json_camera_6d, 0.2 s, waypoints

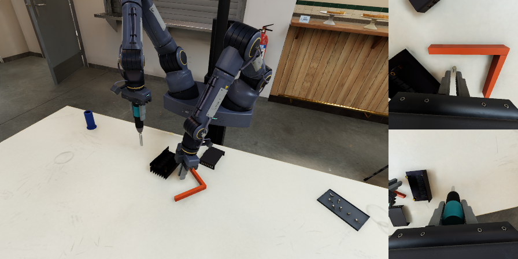R -227 -56 863, -6 82 57, -87 -33 38, 33. L -50 181 851, -25 84 48, 42 54 -73, 11. Base. Camera 1420, 6 -82 -57
{"right": {"position": [-0.227, -0.056, 0.863], "rotation": [-0.494, 0.476, -0.728, -0.868, -0.326, 0.375], "gripper": 0.033}, "left": {"position": [-0.050, 0.181, 0.851], "rotation": [0.875, -0.019, 0.484, 0.416, 0.541, -0.731], "gripper": 0.011}, "base": [0.000, 0.000, 0.000]}

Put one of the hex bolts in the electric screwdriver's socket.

{"right": {"position": [-0.226, -0.057, 0.863], "rotation": [-0.494, 0.476, -0.728, -0.868, -0.326, 0.375], "gripper": 0.024}, "left": {"position": [-0.051, 0.184, 0.852], "rotation": [0.875, -0.018, 0.484, 0.416, 0.541, -0.731], "gripper": 0.011}, "base": [0.000, 0.000, 0.000]}
